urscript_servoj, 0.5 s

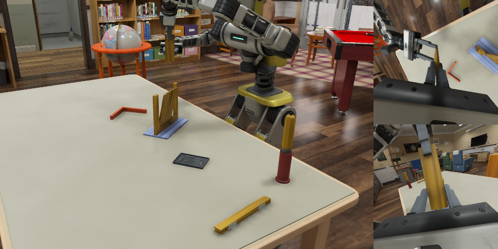R joints 121 121 -129 132 -24 43 -88, 326 -246 283, 52 85 -3, 85 -52 4, 42. L joints 120 -8 -92 66 -43 76 42, 352 -195 368, -20 -41 -89, 49 75 -45, 5. Torso joints 375. Base. Camera 1089 1240 613, -46 -80 -39, -87 50 0
servoj([2.1059, 2.1180, -2.2441, 2.3104, -0.4116, 0.7479, -1.5379]) # right
rq_move(157) # right
servoj([2.0871, -0.1392, -1.5982, 1.1548, -0.7556, 1.3286, 0.7316]) # left
rq_move(244) # left
set_torso([0.375])
set_base([0.000, 0.000, 0.0000])

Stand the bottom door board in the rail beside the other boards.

servoj([2.0880, 2.1513, -2.2073, 2.2900, -0.4089, 0.8067, -1.5359]) # right
rq_move(101) # right
servoj([2.0878, -0.1387, -1.5980, 1.1557, -0.7560, 1.3266, 0.7329]) # left
rq_move(255) # left
set_base([0.000, 0.000, -0.0002])
